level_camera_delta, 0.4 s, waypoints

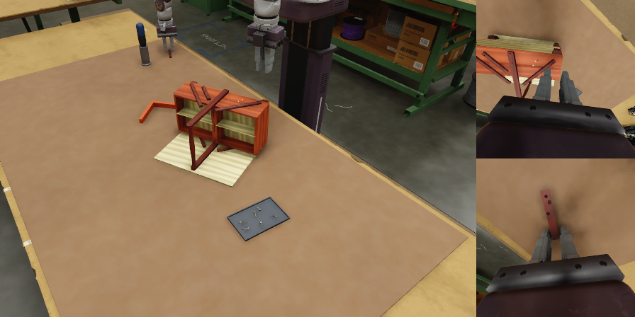R -347 790 1797, 0 100 0, -98 0 -20, 22. L 77 510 1035, 0 100 0, 85 0 -52, 20. Base. Camera 802, 0 64 77, 100 0 0

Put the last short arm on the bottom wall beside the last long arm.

R501498499500500500501 L500500499500501500500 B500500500
